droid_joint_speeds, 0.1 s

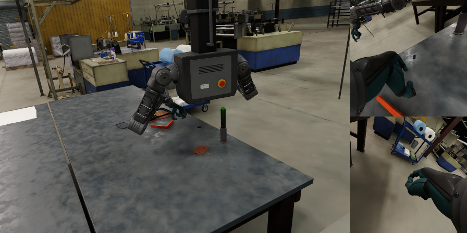R joints 24 33 -2 74 28 -58 5, 647 -493 65, 8 -2 -100, 98 -20 8, 0, tips 33 78 94, 28 110 122, 6 40 64, -10 38 59. L joints 1 33 -30 129 61 -88 -32, 270 86 70, -23 4 -97, -7 100 6, 20, tips 17 -22 107, 17 -72 108, 6 -43 74, -10 -40 66. Torso joints 343. Base. Camera -1380 629 772, 89 -28 -36, -32 -94 -8

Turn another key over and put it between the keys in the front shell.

[0.00, 0.00, 0.00, -0.01, 0.00, 0.01, -0.01, 1.00, 0.000, 0.000, 0.000, 0.000, 0.000, 0.000, 0.000, 0.000, 0.000, 0.000, 0.000, 0.000, 0.34, -0.50, -0.59, -0.50, -0.10, -0.17, -0.35, 0.79, 0.000, 0.000, 0.000, 0.000, 0.000, 0.000, 0.000, 0.000, 0.000, 0.000, 0.000, 0.000, 0.005, 0.000, 0.000, 0.00]
